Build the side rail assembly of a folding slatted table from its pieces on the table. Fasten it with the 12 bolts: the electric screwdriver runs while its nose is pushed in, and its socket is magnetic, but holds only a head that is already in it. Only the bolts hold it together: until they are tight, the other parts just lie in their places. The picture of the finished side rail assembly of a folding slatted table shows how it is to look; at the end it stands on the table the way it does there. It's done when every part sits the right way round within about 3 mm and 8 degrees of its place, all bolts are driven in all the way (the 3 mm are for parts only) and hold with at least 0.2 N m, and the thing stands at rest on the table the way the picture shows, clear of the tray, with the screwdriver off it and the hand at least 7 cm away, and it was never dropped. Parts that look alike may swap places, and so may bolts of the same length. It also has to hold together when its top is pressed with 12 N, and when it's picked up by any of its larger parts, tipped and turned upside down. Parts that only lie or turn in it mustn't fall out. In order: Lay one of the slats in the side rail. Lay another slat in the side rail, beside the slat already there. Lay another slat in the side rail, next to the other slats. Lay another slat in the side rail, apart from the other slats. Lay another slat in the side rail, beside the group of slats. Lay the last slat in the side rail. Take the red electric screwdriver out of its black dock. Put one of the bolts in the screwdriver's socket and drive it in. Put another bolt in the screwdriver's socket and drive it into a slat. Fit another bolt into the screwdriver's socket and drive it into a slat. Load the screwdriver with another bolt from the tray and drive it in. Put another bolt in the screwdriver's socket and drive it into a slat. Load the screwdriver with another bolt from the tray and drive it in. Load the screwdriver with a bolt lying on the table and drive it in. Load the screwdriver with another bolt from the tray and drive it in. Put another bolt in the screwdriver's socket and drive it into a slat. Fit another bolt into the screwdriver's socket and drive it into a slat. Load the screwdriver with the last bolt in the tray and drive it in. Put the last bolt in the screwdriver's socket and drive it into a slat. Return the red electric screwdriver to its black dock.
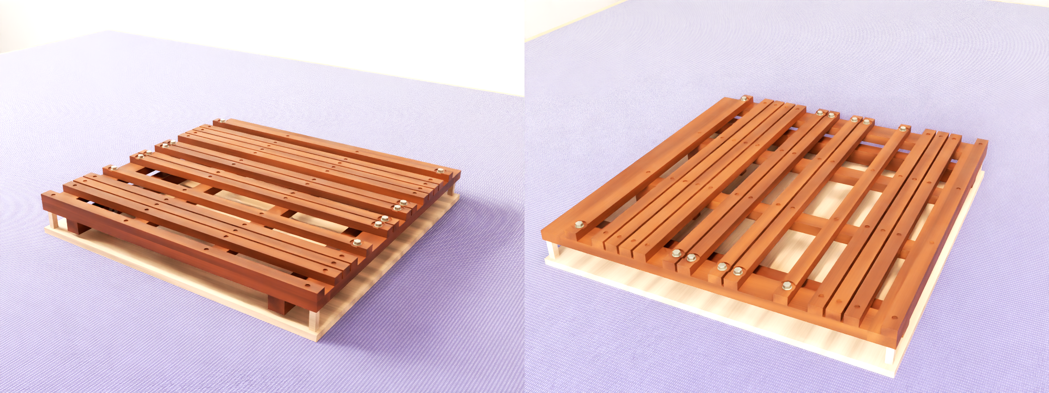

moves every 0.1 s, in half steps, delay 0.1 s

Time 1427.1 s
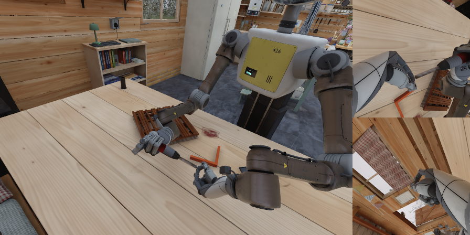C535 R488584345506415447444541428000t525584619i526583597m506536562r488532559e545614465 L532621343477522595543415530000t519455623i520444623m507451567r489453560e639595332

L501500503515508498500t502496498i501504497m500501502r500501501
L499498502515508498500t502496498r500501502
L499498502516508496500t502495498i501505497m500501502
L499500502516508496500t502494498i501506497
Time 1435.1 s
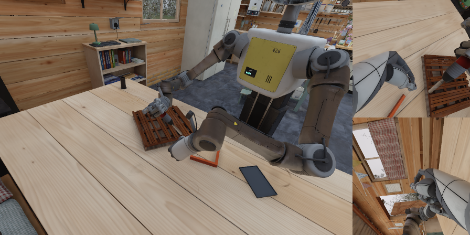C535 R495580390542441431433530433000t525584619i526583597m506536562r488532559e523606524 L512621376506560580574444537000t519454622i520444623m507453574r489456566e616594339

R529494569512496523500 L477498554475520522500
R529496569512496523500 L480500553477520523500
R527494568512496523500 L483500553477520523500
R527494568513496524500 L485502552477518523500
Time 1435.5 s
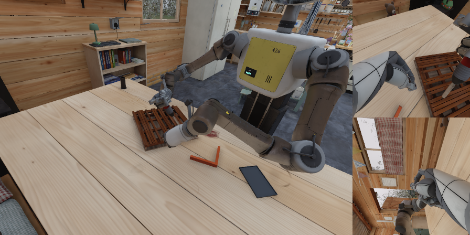C535 R501580405552455428430525434000t525584619i526583597m506536562r488532559e521598541 L506621387506575566587464533000t519454622i520444623m507453574r489456566e611595343

R529494569513494524500 L485504552478520524500
R531496570512494523500 L488506551478520524500
R532496568512496523500 L489506549478520524500
R530494567512496523500 L492506549480520525500
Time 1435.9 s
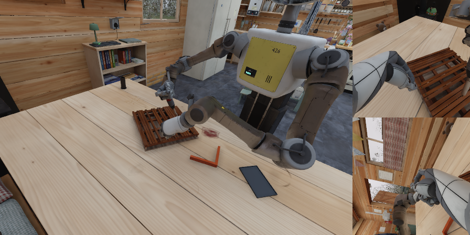C535 R507580419560471426428519434000t525584619i526583597m506536562r488532559e523588557 L502623397501585552596484524000t519454622i520444623m507453574r489456566e608598347

R530492567512494523500 L493508551482520526500
R530494567513494524500 L494510550482520526500
R530496567513496524500 L493508547481520528500
R530498567512496523500 L495508548481520528500e497514517
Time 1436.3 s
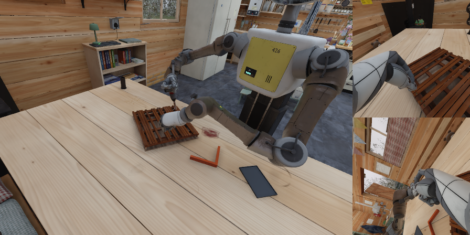C535 R513580432565486425427514433000t525584619i526583597m506536562r488532559e527580567 L500625406493591541599503511000t519454622i520444623m507453574r489456566e608600350

R531502565512494523500 L495508548482520526500
R529506564512494523500e540468547 L495508548484520527500
R527512560511496521500 L495510548485518528500
R523520551507496516500 L497510547484518530500
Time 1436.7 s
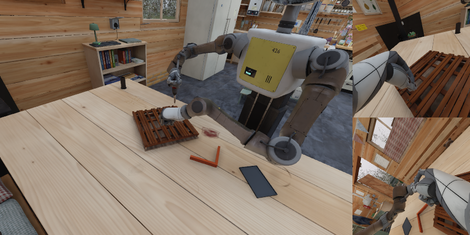C535 R519583447568505427427508432000t525584619i526583597m506536562r488533559e537569582 L497627417478593529596525493000t519454622i520443623m507453574r489456566e607605356

R520528540506496510500 L499510548483520529500
R512534526503498507500e529518510 L496508554485518528500
R504536512 L494508557487516525500
R502528504 L495504548491512518500
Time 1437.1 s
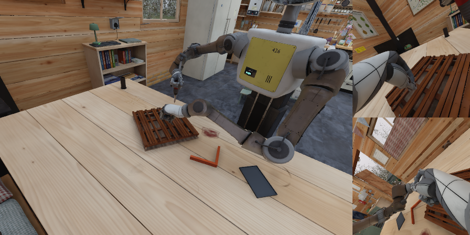C535 R522589453568509428427506432000t525584619i526583597m506536562r488533559e544571585 L495629426465591523589540478000t519454622i520443623m507453574r489456566e608608360

R502518501 L496498530497506510500
R503508499 L499496518500502504500
R503504499 L500496512
R502502501502500504500 L502496508
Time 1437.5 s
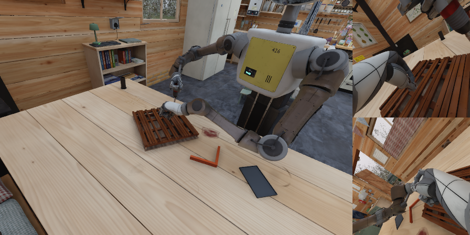C535 R522593454569509428427506432000t525584619i526583597m506536562r488533559e546576584 L493629433460589522585545473000t519454622i520443623m507453574r489456566e607611366

R502502501 L501496505
hold
L501498503
R503498499 L502498501
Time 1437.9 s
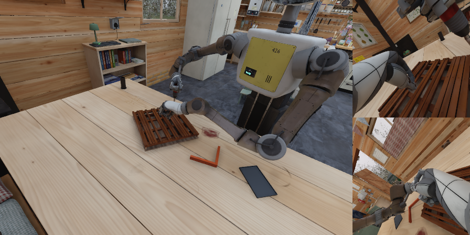C535 R522594454569510428427505432000t525584619i526583597m506536562r488533559e546576584 L493629434460589522585545473000t519454622i520443623m507453574r489456566e607611367

hold
hold
hold
hold
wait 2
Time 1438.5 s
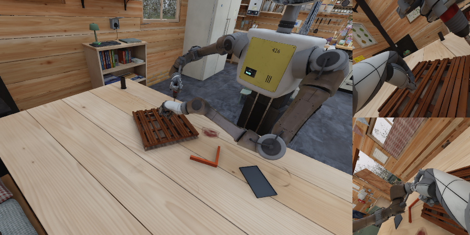C535 R522594454569510428427505432000t525584619i526583597m506536562r488533559e546576584 L493629434460589522585545473000t519454622i520443623m507453574r489456566e606611367

hold
hold
hold
hold
hold
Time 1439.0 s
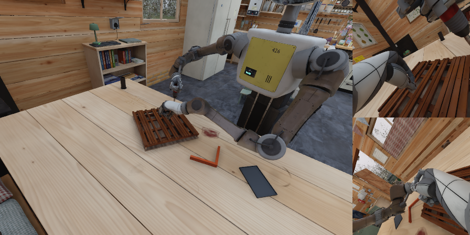C535 R522594454569510428427505432000t525584619i526583597m506536562r488533559e546576584 L493629434460589522585545473000t519454622i520443623m507453574r489456566e606611367

hold
hold
hold
hold
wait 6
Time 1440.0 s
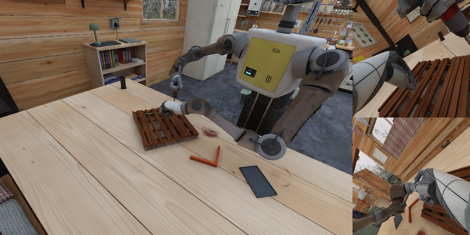C535 R522594454569510428427505432000t525584619i526583597m506536562r488533559e546576584 L493629434460589522585545473000t519454622i520443623m507453574r489456566e606611367

hold
hold
hold
hold
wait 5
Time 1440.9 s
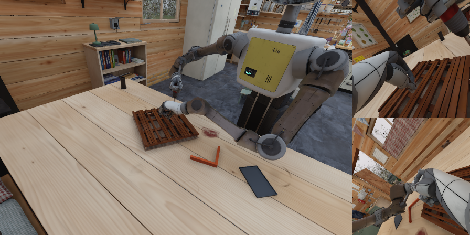C535 R522594454569510428427505432000t525584619i526583597m506536562r488533559e546576584 L493629434460589522585545473000t519454622i520443623m507453574r489456566e606611367

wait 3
R502500501
R499502502
R500502500
R503502499
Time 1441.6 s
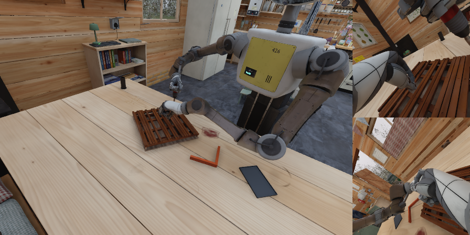C535 R521595454569510428427505432000t525584619i526583597m506536562r488533559e546577584 L493629434460589522585545473000t519454622i520443623m507453574r489456566e606611367

R503502499
R503502499
R503502499
hold
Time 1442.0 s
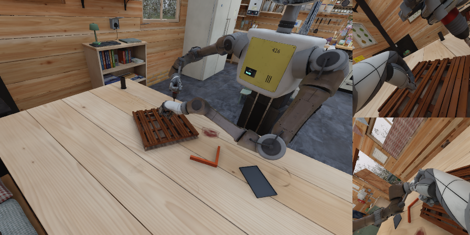C535 R521596454569510428427505432000t525584619i526583597m506536562r488533559e546578583 L493629434460589522585545473000t519454622i520443623m507453574r489456566e606611367

R503500502
R503500502
hold
R502500501
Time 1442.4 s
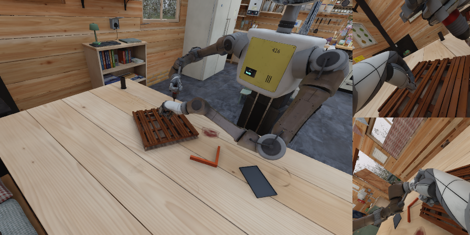C535 R521596454568510428427505432000t525584619i526583597m506536562r488533559e547578584 L493629434460589522585545473000t519454622i520443623m507453574r489456566e606611367

hold
R503498502
R503494507497500501500
R503490514492500502500
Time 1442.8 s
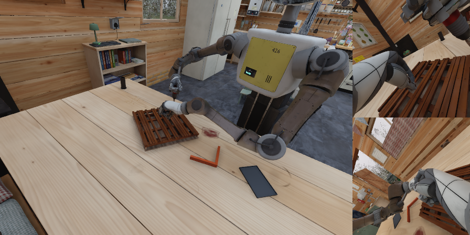C535 R521597455568510428427505432000t525584619i526583597m506536562r488533559e548579584 L493629434460589522585545473000t519454622i520443623m507453574r489456566e606611367

R502484524486500501500
R503480534479500499500
R501478540477498500500e561558488
R502480543474498501500
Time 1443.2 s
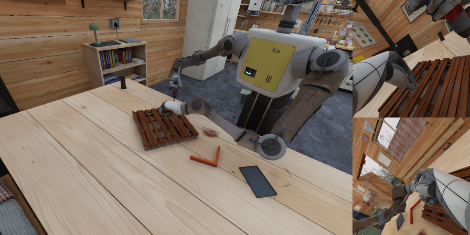C535 R521593461568501427427497432000t525584619i526583597m506536562r488533559e560589583 L493629434460589522585545473000t519454622i520443623m507453574r489456566e606611367

R503482541474498501500
R503486541477500500500e558566469
R501488538478500501500e554568460
R502492532481498500500e545560457
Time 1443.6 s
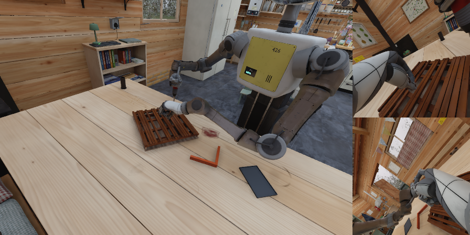C535 R521590470568488428427485434000t525584619i526583597m506536562r488533559e573602578 L493629434460589522585545473000t519454622i520443623m507453574r489456566e606611367

R503494523488498500500
R503498514493498500500
hold
hold
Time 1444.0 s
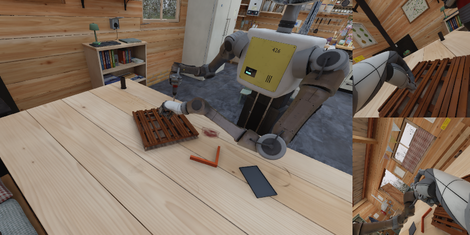C535 R520589474568482429427480435000t525584619i526583597m506536562r488533559e577607574 L493629434460589522585545473000t519454622i520443623m507453574r489456566e606611367

hold
hold
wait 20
R503500499
R503502499
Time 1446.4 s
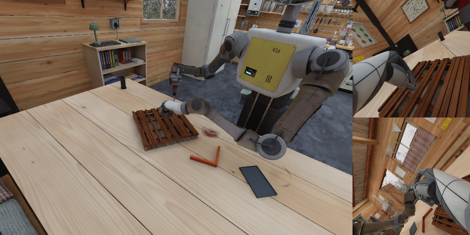C535 R520589474568481430427480434000t525584619i526583597m506536562r488533559e577607574 L493629434460589522585545473000t519454622i520443623m507453574r489456566e606611367

R503504499
R503506499
R503504499
R503506499
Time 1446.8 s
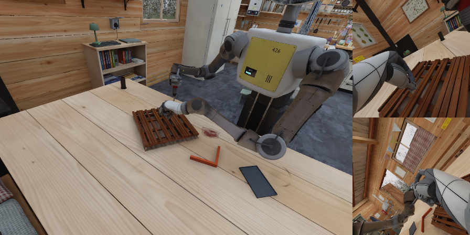C535 R521590474569482430427480434000t525584619i526583597m506536562r488533559e577607573 L493629434460589522585545473000t519454622i520443623m507453574r489456566e606611367

hold
hold
hold
hold
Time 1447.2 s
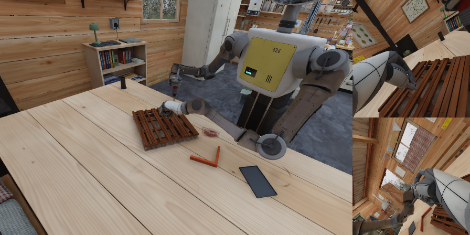C535 R521591474569483430428479434000t525584619i526583597m506536562r488533559e577607573 L493629434460589522585545473000t519454622i520443623m507453574r489456566e606611367

hold
R502504501e516528473
hold
hold
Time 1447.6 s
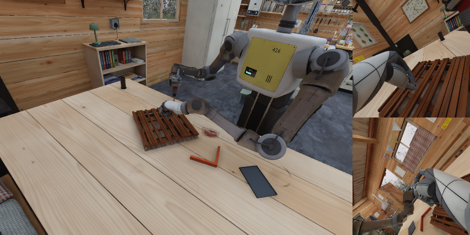C535 R521591474569483429427479434000t525584619i526583597m506536562r488533559e579610570 L493629434460589522585545473000t519454622i520443623m507453574r489456566e606611367

R500504500
hold
hold
hold
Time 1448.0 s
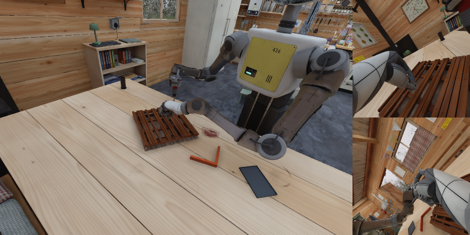C535 R521592474569483429428479434000t525584619i526583597m506536562r488533559e579610570 L493629434460589522585545473000t519454622i520443623m507453574r489456566e606611367

R502504501
hold
hold
R500504500
